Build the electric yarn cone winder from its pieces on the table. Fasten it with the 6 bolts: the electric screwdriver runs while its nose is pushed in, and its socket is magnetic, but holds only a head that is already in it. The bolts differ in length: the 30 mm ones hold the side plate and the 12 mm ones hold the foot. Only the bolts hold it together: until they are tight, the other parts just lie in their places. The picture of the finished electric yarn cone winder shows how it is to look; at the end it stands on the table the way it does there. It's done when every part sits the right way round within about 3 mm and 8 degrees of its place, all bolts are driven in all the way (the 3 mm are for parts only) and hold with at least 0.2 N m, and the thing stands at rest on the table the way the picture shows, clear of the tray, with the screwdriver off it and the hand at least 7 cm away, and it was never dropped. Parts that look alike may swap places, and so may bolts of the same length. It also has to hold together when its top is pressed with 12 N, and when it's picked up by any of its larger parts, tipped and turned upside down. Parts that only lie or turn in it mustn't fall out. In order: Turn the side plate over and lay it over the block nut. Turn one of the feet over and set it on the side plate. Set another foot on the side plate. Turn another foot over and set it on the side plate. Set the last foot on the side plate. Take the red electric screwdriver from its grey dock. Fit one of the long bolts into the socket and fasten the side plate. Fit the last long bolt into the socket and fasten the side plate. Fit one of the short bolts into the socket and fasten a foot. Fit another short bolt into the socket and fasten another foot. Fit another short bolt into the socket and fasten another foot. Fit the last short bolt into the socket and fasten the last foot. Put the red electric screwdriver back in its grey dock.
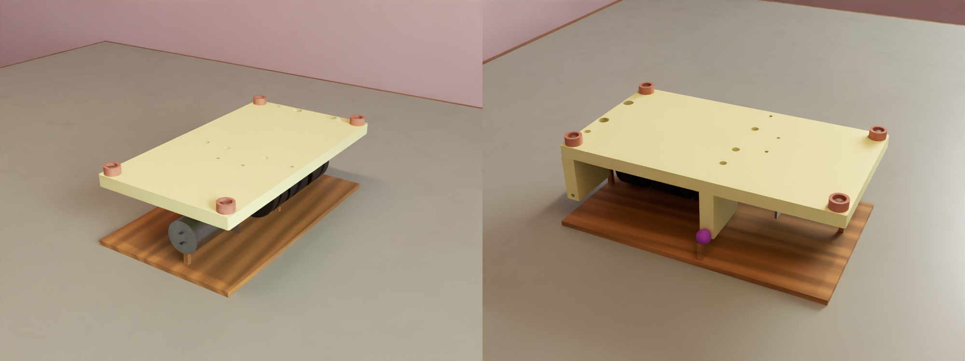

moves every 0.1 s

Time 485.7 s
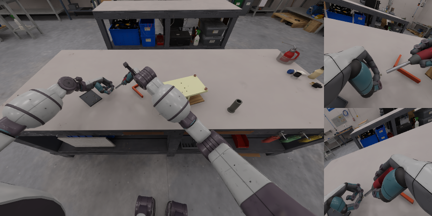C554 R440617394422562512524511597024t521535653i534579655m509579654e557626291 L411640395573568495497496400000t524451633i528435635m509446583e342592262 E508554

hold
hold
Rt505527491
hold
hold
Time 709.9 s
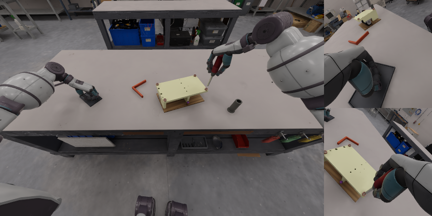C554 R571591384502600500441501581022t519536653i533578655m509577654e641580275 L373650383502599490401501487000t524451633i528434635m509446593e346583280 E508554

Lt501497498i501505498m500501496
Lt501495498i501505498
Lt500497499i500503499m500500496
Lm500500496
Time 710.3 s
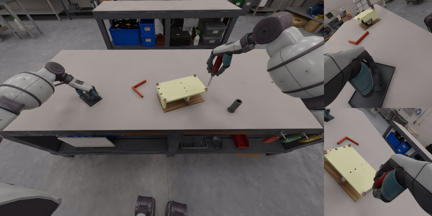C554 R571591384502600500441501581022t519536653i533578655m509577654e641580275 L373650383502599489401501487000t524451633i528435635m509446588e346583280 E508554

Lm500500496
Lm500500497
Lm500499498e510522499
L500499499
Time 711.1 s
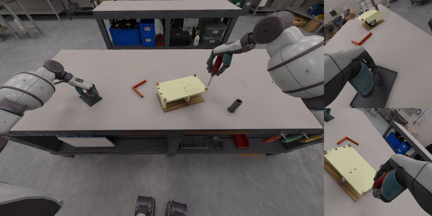C554 R571591384502600500441501581022t519536653i533578655m509577654e641580275 L376647383504599487402502479000t524451633i528436635m509445583e348588279 E508554

R500499500 L532492509492478498500
L535493510491476497500
L535493510490475496500
L533493510490476495500
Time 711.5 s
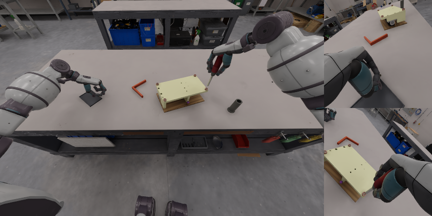C554 R571591384502600500441501581022t519536653i533578655m509577654e641580275 L390643387514596476415500448000t524451633i528435635m509445582e349590279 E508554

L531493509490476493500
L531494509489476492500e501504497
L531496508489477491500m500500501
L531498508490477490500
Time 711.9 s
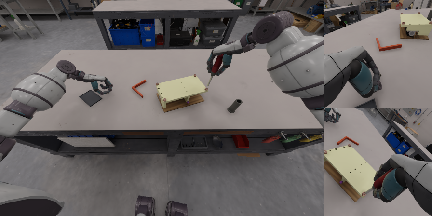C554 R571591384502600500441501581022t519536653i533578655m509577654e641580275 L404641390533589469435497424000t524451633i528435635m509445582e350592279 E508554

L531501507491477488500
L530502506491478487500
L528502506492480488500
L523501505493482490500
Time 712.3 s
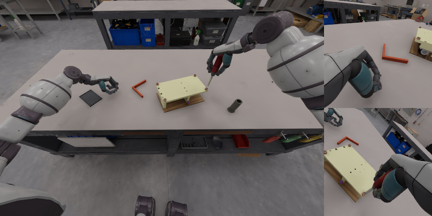C554 R571591384502600500441501581022t519536653i533578655m509577654e641580275 L417641393555578471459495409000t524451633i528435635m509445583e351597276 E508554

L516501503495487492500
Rt502526492 L510502501498492495500
hold
L502500500500499499500
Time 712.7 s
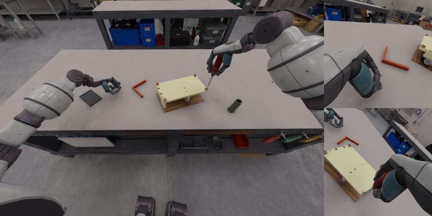C554 R571591384502600500441501581022t519536653i533577655m509577654e641580275 L421641394562574474468494405000t524451633i528435635m509445583e352599273 E508554

Rt503526492
Ri498486496
hold
hold
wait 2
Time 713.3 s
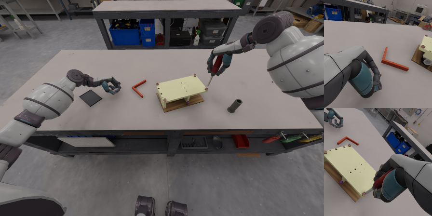C554 R571591384502600500441501581021t519535653i533577655m509577654e641580275 L421641394563574474468494405000t524451633i528435635m509445583e352599273 E508554

Rt504526491
hold
hold
hold
hold
Rt504526492
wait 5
R500494500
R500488499i498486495
R498475499t505527491
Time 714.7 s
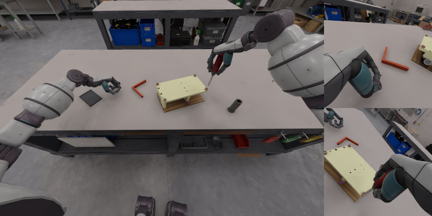C554 R571589384502600500441501581021t519535653i533577655m509577654e641579275 L421641394563574474468494405000t524451633i528435635m509445583e352599273 E508554

R495465499500501501500 Lt501498499
R481473500499504506500
R464493500499507512500t505526492
R453511498498510515500e488521502
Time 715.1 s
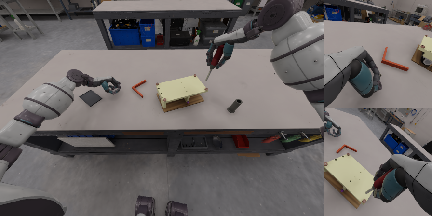C554 R564580384494600499446497584021t519535653i534577655m509577654e638578279 L421641394563574474468494405000t524451633i528436635m509445583e352599273 E508554

R450514497499511517500
R450512497499511517500
R449512497499510517500
R449511499499511516500
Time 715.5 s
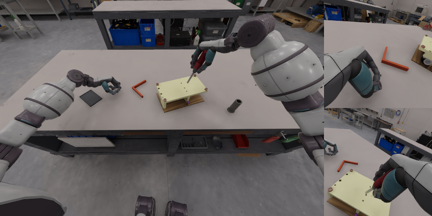C554 R542586383471596500461488591021t519535653i534577655m509577654e632589280 L421641394563574474468494405000t524451633i528436635m509445583e352600273 E508554

R448515499499511516500 L499500500
R449516498499512515500
R451517497499512514500
R451516497498512513500
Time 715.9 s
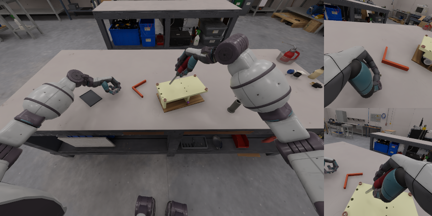C554 R521592383452588504479484596021t519535653i534577655m509577654e622603280 L421641394563574474468494405000t524451633i528436635m509445583e352599273 E508554

R450516497498512513500
R447516496498513512500e461535501
R445516495497513511500
R445517495497514510500
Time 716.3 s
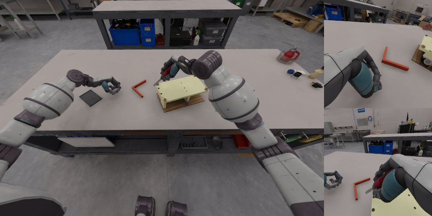C554 R499598382439578511499486599021t519535653i534577655m509577654e606616280 L421641394563574474468494405000t524451633i528436635m509445583e352599273 E508554

R447518495497514510500
R448521495496514509500
R449521494496514509500e443530491
R449520494495514508500e448523494
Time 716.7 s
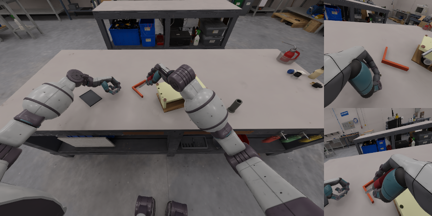C554 R478605380431570519519493598021t519535653i534577655m509577654e584630277 L421641394563574474468494405000t524451633i528436635m509445583e352599273 E508554

R448520495495514508500e463510503
R448519496496514507500e469502509
R450519497497513507500e462506504
R457519500497509505500
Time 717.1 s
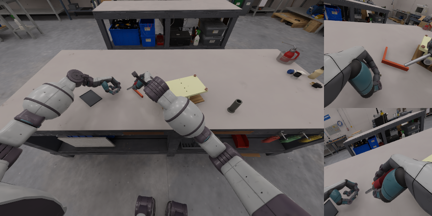C554 R457613379428563528538502593021t519535653i534577655m509577654e569634279 L421641394563574474468494405000t524451633i528436635m509445583e352599273 E508554

R465520504498506503500
R476514507499503501500e476503500
R484512505
R493506503
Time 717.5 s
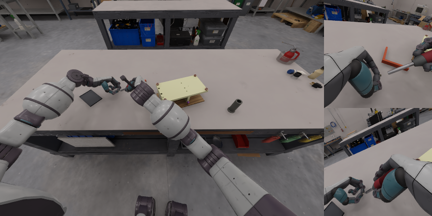C554 R446619382428562531543505590021t519535653i534577655m509577654e558636278 L421641394563574474468494405000t524451633i528436635m509445583e352599273 E508554

hold
R500499500
hold
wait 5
Rt506527491
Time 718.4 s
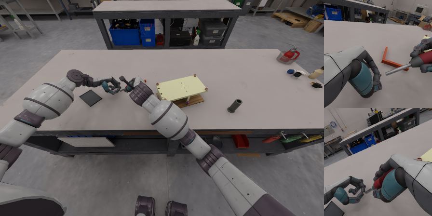C554 R445620382428562531543505590021t519535653i534577655m509577654e557636278 L421641394563574474468494405000t524451633i528436635m509445583e352599273 E508554

hold
hold
hold
hold
Rt505526492
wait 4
Lt502497499i501503498
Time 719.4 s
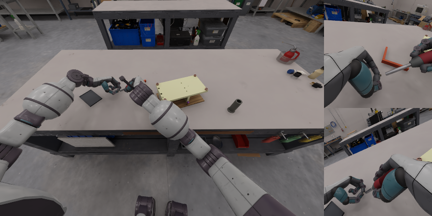C554 R445620382428562531543505590021t520535653i534577655m509577654e557636278 L421641394563574474468494405000t524451633i528436635m509445583e352599273 E508554

L501500499500499502500m500500501
L502499498500498504500m500500502
L504498496499496505500t501497499
L505498495499496505500
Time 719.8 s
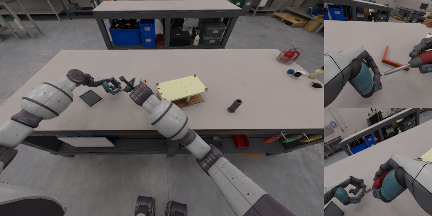C554 R445620382428562531543505590021t520535653i534577655m509577654e557636278 L422641393560576476472492404000t524451633i528435635m509445584e350598272 E508554

L504496496
L503495498500499502500
L503496499
L502498499
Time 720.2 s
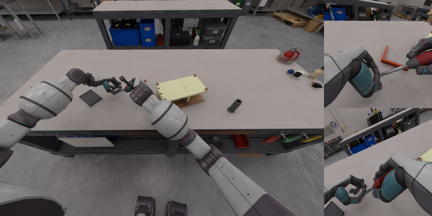C554 R445620382428562531543505590021t520535653i534577655m509577654e557636278 L423640392558578477474491404000t524451633i528435635m509445585e348596272 E508554

L500499499
L500499498
L501500498m500500501
L502501498
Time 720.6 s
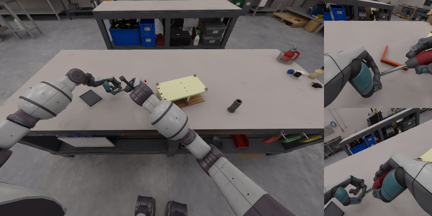C554 R445620382428562531543505590021t520535653i534577655m509577654e557636278 L423640391558578477474491404000t524451633i528435635m509445585e348595271 E508554

L502501500
L502501501
L502500502
L501498502
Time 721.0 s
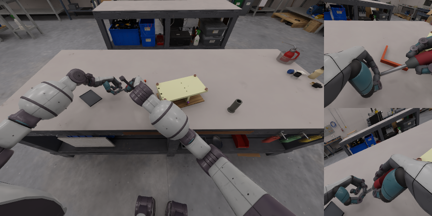C554 R445620382428562531543505590021t520535653i534577655m509577654e557636278 L424640392558578476474491404000t524451633i528435635m509445585e349596272 E508554

L500497501
L499496499
L499498497
hold
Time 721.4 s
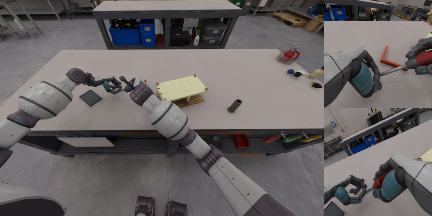C554 R445620382428562531543505590021t520535653i534577655m509577654e557636278 L423639391558578477474491404000t524451633i528435636m509445585e348595272 E508554

L501501497
L502501498
L503502500
L503501502
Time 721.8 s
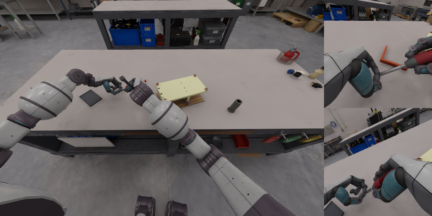C554 R446620382428562531543505590021t520535653i534577655m509577654e557636278 L424640391558578477474491404000t524451633i528435636m509445585e348596271 E508554

L502499503
L501497503
L500496502
L499497500
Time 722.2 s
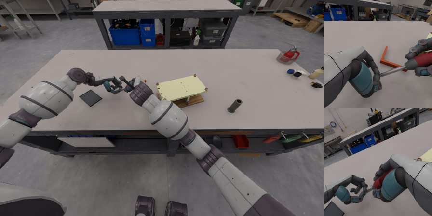C554 R445620382428562531543505590021t520535653i534577655m509577654e557636278 L424639392558578476474491404000t524451633i528435636m509445585e349596272 E508554

L498497498
L498498496
L500499497
Rt504526492 L502499498
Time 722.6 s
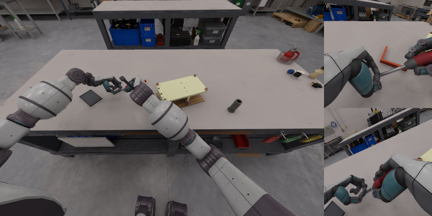C554 R445620382427561531542505590021t520535653i534577655m509577654e557636278 L424639391558578477474491404000t524451633i528435636m509445585e348595271 E508554

L503499499i501504497
L503498499t502497498i501505497m500500499
L503497499t502496498m500500498e498497500
L504497498i500506497m500500497
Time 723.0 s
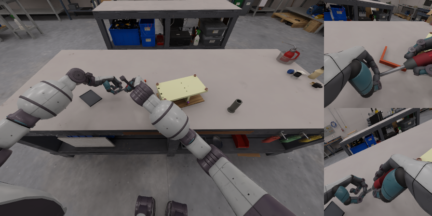C554 R446619382427561531542505590021t520535653i534577655m509577654e557636278 L424638391558578477474491404000t523450633i528435636m509445584e348595271 E508554

L504497498t503495498i501507496m500500497
Lt503494497m500500497
Lm500499497
hold
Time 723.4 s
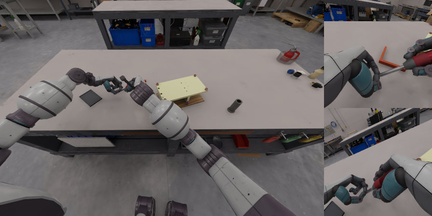C554 R446619382427562531542505590021t519535653i534577655m509577654e557636278 L425638391558578477474491404000t523450633i528435636m509444580e348595271 E508554

Lm500499498
Lt502496498i500506496m500500499
Lt502498499i500505497m500501501
Lt502497498m500501502
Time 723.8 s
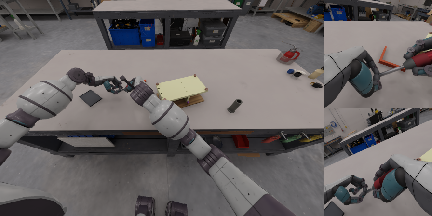C554 R446619382427562531542505590021t519535653i534577655m509577654e557636278 L425638391558578477474491404000t524450633i528435636m509445580e348595271 E508554

Lm500501503
Lt502496498
Li501506496
Lt502495498i501507496m500499499
Lt502495497m500499498
Rt505526492 Lt502494497
Lm500500498
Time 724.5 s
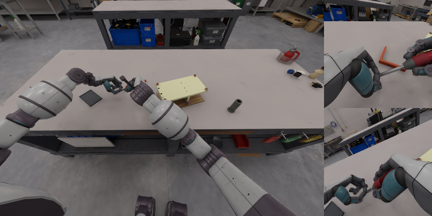C554 R446619382427562531542505590021t519535653i534577655m509577654e557636278 L425638391558578477474491404000t524450633i528435636m509444580e348595271 E508554

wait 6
Lt502495497
L502500499t501498499i501504498
Lt500501500i500500501
Li500499500
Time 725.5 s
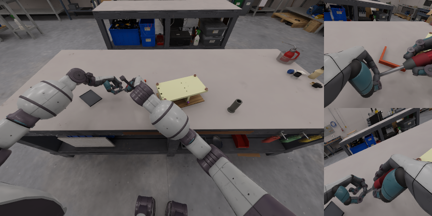C554 R446619382428562531543505590021t519535653i534577655m509577654e557636278 L425638391558578477474491404000t524451633i528434637m509445579e348595271 E508554

Lt500501500
Rt506526492 Lt500502500i500499499
Lt501503500i500499499
Lt502507500i499494499m500500501
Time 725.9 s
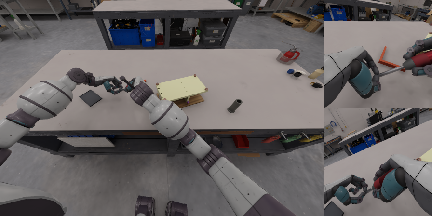C554 R446620382428562531543505590021t520535653i534577655m509577654e557636278 L425638391558578477474491404000t522452633i527432636m509445579e348595271 E508554

Lt503510500i499491499m500501507
Lt504511501i499493500m500502509
L500500499t502504500m500501509
Lt500499500m500500507
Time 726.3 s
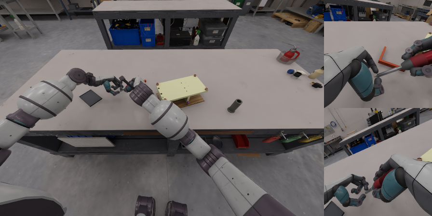C554 R445620382428562531543505590021t520535653i534577655m509577654e557636278 L426638391558578477474491404006t525462633i526424635m509446589e348595271 E508554

Rt505527492
hold
Lm500500501
L498497500m500500501
L496493501
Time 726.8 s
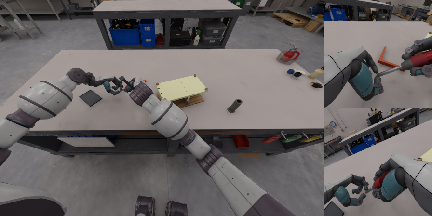C554 R445620382428562531543505590021t520535653i534577655m509577654e557636278 L425638390558578476474491404004t525459633i526424636m509446592e348594271 E508554

R503497498t504526491 L490486504
R507494497 L484479506
R516488500499501499500 L483470509501501502500
R526482506496503496500e511490513 L488464510503503506500
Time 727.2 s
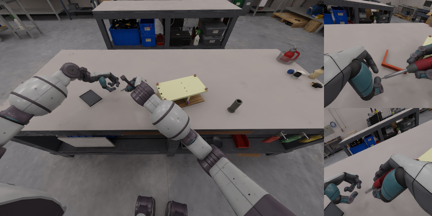C554 R448618381428562531543505590021t520535653i534577655m509577654e558636278 L420630393557578477473491404004t525459633i526424636m509446593e346591273 E508554

R535477513494505494500t505526492 L495471514505505510500
R540475519493506492500e511479527 L500488518506506514500
R541476523492507491500 L503504516505506513500
R541474525491507491500e518465538 L502509512504504509500
